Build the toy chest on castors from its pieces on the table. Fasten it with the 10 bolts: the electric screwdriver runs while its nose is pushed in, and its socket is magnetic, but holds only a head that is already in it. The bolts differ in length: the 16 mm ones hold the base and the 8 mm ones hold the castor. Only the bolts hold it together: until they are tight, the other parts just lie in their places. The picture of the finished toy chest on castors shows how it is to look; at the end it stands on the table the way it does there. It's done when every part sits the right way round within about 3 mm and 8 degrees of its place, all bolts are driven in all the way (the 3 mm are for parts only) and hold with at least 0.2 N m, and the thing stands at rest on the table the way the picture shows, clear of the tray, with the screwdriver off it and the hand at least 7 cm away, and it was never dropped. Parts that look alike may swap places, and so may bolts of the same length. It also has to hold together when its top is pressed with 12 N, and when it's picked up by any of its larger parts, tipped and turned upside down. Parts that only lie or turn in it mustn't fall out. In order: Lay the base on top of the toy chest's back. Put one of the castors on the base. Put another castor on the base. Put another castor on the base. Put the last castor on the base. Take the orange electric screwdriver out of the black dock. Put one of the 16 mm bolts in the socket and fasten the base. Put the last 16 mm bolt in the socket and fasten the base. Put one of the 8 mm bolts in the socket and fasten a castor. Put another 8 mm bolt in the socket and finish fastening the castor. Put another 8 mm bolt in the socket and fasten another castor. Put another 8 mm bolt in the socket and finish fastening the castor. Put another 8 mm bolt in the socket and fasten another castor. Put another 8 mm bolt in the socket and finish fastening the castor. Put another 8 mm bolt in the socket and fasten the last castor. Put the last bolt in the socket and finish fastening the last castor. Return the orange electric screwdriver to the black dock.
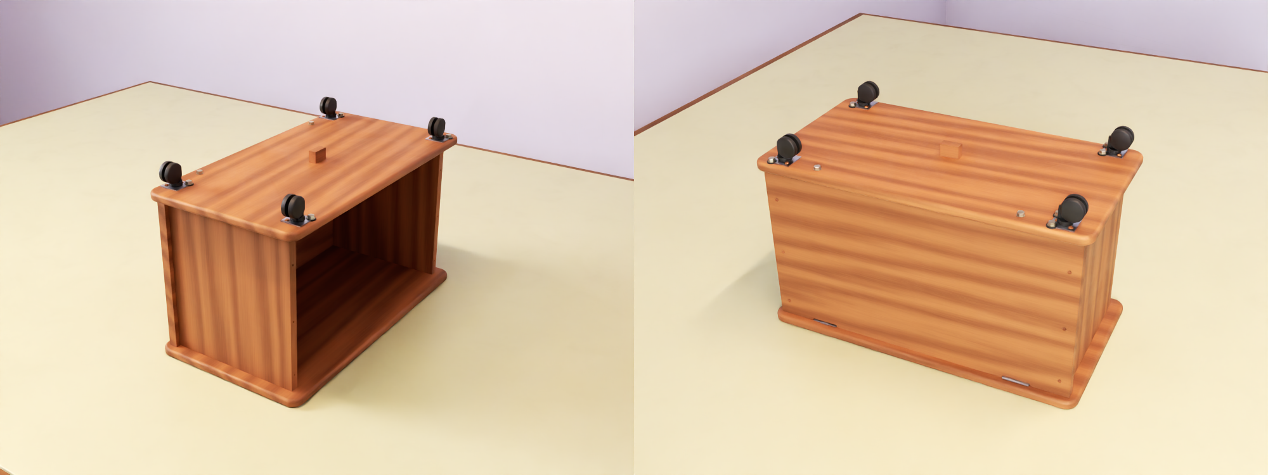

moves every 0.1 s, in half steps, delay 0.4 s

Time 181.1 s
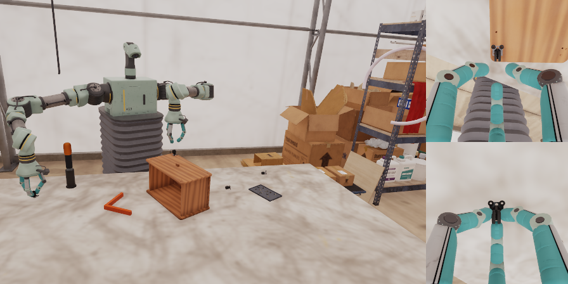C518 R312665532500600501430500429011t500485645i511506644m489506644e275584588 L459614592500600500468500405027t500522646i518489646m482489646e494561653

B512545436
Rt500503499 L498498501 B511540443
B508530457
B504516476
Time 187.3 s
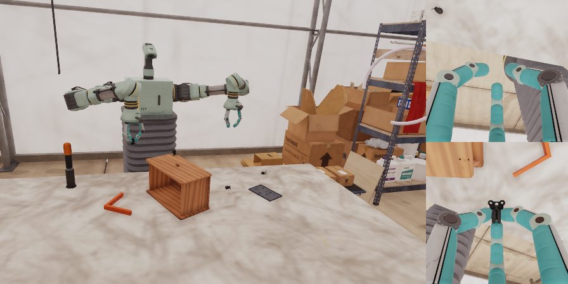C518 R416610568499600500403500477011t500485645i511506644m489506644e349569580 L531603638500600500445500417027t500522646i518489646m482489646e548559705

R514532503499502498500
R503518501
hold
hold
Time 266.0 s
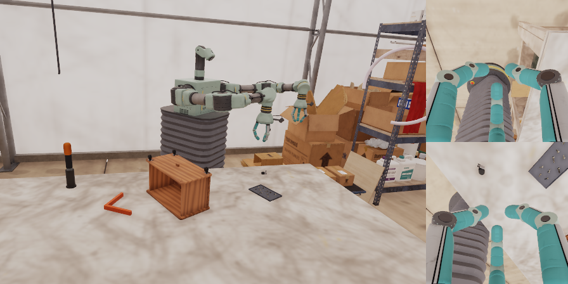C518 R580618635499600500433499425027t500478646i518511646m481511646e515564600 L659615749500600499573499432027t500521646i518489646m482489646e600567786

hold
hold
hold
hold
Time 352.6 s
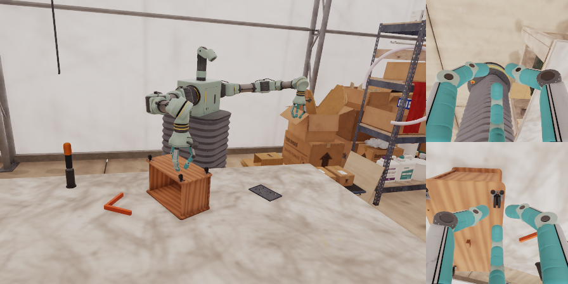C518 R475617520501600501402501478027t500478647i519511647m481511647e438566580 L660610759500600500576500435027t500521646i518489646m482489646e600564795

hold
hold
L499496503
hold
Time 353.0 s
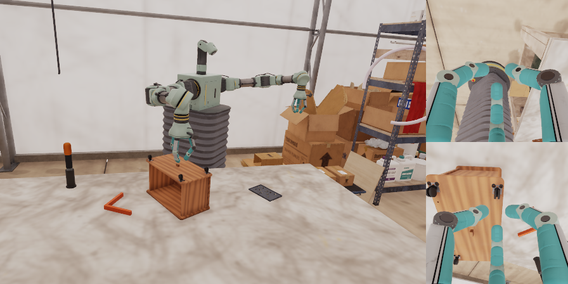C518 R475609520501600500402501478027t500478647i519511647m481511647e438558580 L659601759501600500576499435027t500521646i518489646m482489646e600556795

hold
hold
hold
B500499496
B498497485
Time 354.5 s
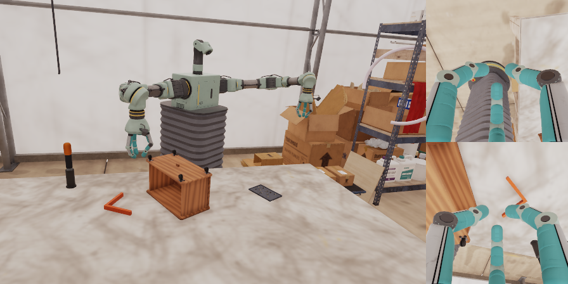C518 R425608522501600500400501499027t500478647i519511647m481511647e402558589 L657601716500600500561500420027t500521646i518489646m482489646e606555764

B494491452
B496494467
B498497483
B500497490
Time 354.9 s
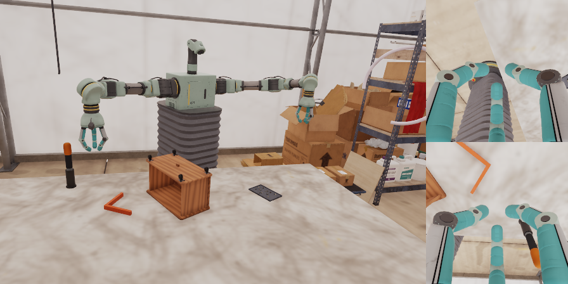C518 R378608535501600500402501520027t500478647i519511647m481511647e370558605 L646600676501600500543500410027t500521646i518489646m482489646e607555733

B500496484
B500493469
B500490454
B500486441
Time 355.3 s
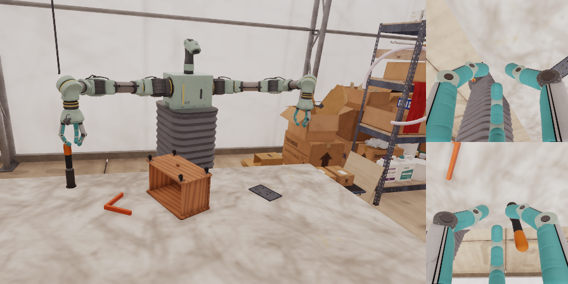C518 R357608545501600500405501530027t500478647i519511647m481511647e356558615 L637600657501600500533500406027t500521646i518489646m482489646e604555718

B500484431
B499482424
B499482421
B499482421
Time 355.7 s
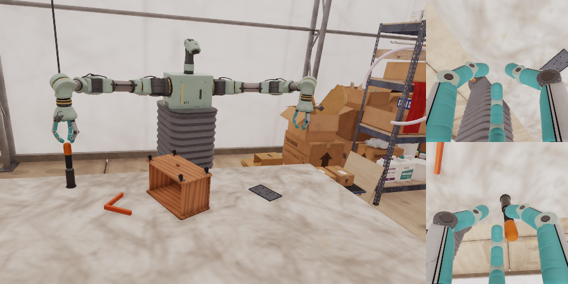C518 R344607552500600500407500537027t500478647i519511647m481511647e347558622 L632601643500600499526500403027t500521646i518489646m482489646e602555707

B500483424
B500484431
B500487441
B499490454
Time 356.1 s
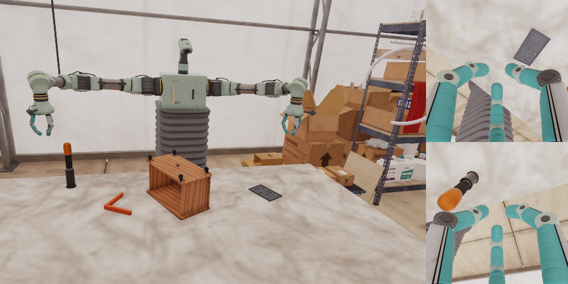C518 R306608577501600500417500555027t500478647i519511647m481511647e324558645 L606600607500600500506500400027t500521646i518489646m482489646e591555676

B500493468
B500496484
hold
hold
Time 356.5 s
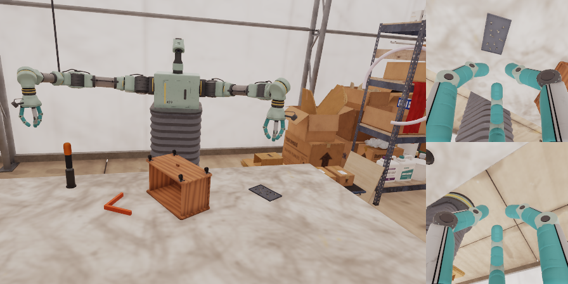C518 R276608607501600500429501570027t500478647i519511647m481511647e307558670 L577600579500600500486500401027t500521646i518489646m482489646e575555649

hold
hold
hold
hold
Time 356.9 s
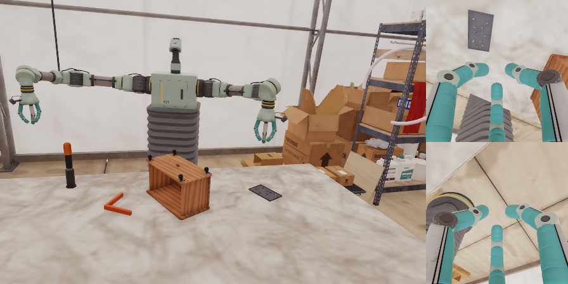C518 R268608617501600500433501575027t500478647i519511647m481511647e303558678 L567600571500600500481500402027t500521646i518489646m482489646e570555641

hold
hold
hold
hold
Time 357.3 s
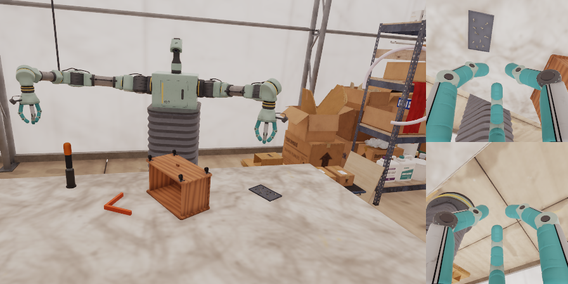C518 R269608617501600500433500574027t500478647i519511647m481511647e303558678 L567601571500600500481500402027t500521646i518489646m482489646e570555641

hold
hold
hold
hold
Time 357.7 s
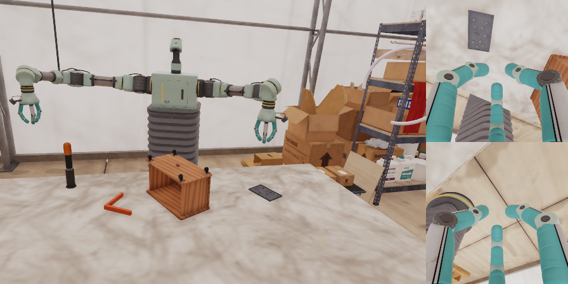C518 R269608617501600500433500574027t500478647i519511647m481511647e303558678 L567600571500600499481500402027t500521646i518489646m482489646e570555641

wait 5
R503496501t500499500i501500500m499500500
R511496495500504500500
R523496488500510500500t500497500i503501500m497501500
R546496474500520500500i502502500m498502500
R567494459500530500500t500497500i502502500m498502500
R591492443500540500500t500496500i503502500m497502500
R609490429500548500500t500497500
R622490419500552500500t500495500i505503500m495503500
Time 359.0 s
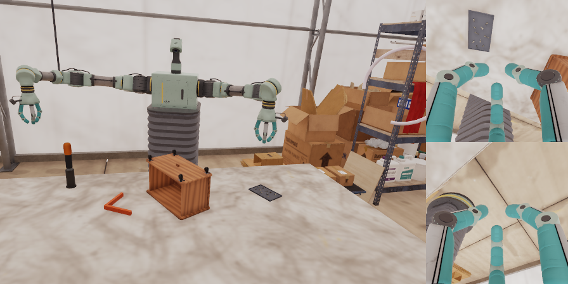C518 R270608616501600500434500575029t500477647i520511647m480511647e304558678 L567600571500600500481500402027t500521646i518489646m482489646e570555641

R627490415500556500500t500498500i503501500m497501500
R628492416500556500500t500494500i506503500m494503500
R627494419500558500500t500498500i502501500m498501500
R625494420500558500500t500493500i506504500m494504500
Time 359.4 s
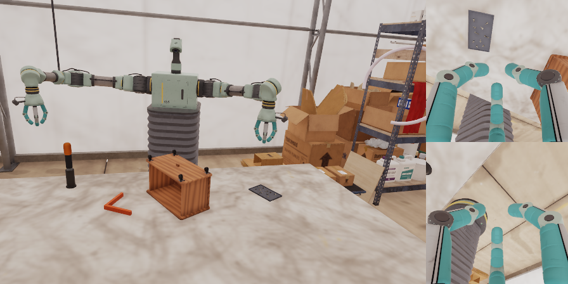C518 R281608609500600500449500586037t500473647i523513647m477513647e304557675 L567600571500600499481500402027t500521646i518489646m482489646e570555641

R625492420500558500500t500498500i502501500m498502500
R626490417498558501500t500493500i506504500m494504500
R626490417497558499500t500498500i502501500m498501500
R621492421499554498500t500494500i506503500m494503500
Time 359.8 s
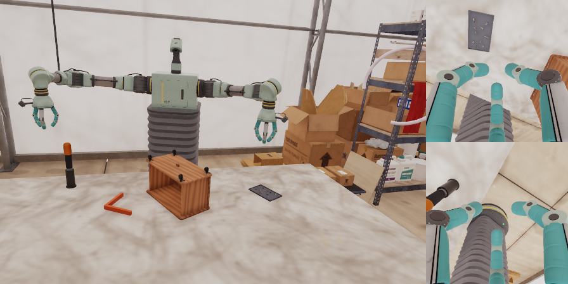C518 R300607596500600501475499597048t500468647i528516647m472516647e308557666 L567601571500600500481500402027t500521646i518489646m482489646e570555641

R610492430499548498500t500498500i502501500m498501500
R586496447500538500500t500495500i504503500m496502500
R562496461500528500500i503502500
R536498478
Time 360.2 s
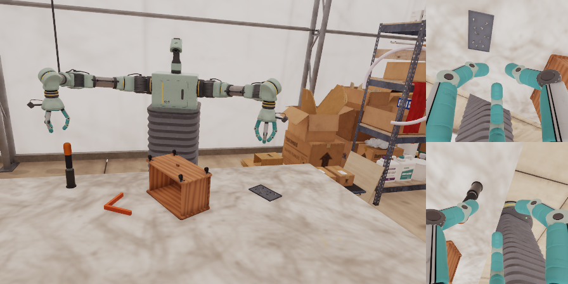C518 R318606583499600501505499600059t500462647i532519647m468519647e314557653 L568600571500600500481500402027t500521646i518489646m482489646e570555641

R518498490500510500500
hold
hold
hold
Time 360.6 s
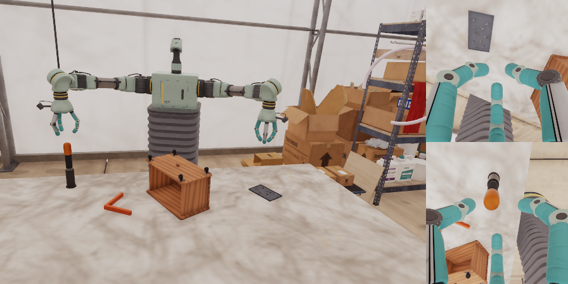C518 R333605574500600501527499596067t500458647i536521647m464521647e321557643 L568601571500600500481500402027t500521646i518489646m482489646e570555641

hold
hold
R502496504
hold
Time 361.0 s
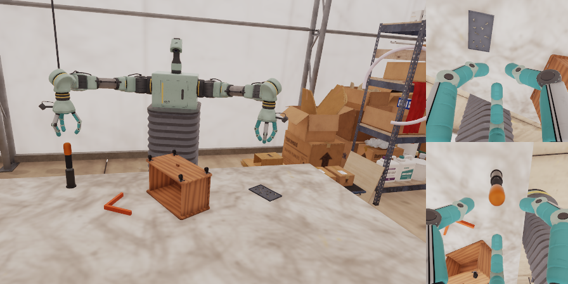C518 R335605572500600501531499595069t500457647i537522647m463521647e323557641 L568601571500600499481500402027t500521646i518489646m482489646e570555642

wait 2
R499504503
R499512503
R497532503497498499500
R495554504
R494578502
R495598504
R497610503
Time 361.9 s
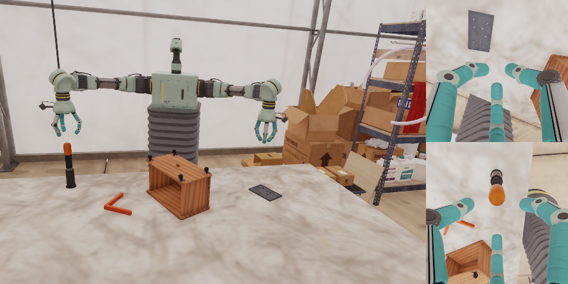C518 R335606572500600501531499595069t500457647i537522647m463521647e323557641 L568601571500600500481500402027t500521646i518489646m482489646e570555641

R499614503
R499606503t500503499i497498499m504498499
R501592502t500508498i491495498m509495498
R502572504t500514497i484490496m516491496
